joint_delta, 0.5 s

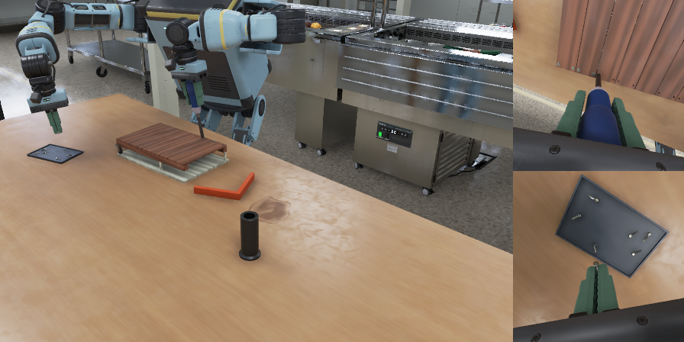R joints 129 37 -118 82 -72 68 -5, 574 -247 73, -6 9 -99, 68 -72 -11, 2. L joints 132 42 -98 120 -81 94 65, 421 186 180, -4 13 -99, -22 -97 -12, 34. Torso joints 378. Base. Camera 1590 935 619, -81 -38 -44, -42 91 0

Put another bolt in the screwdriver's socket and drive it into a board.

R411511599482636521238501 L510314423360541586524486 T506 B500500500
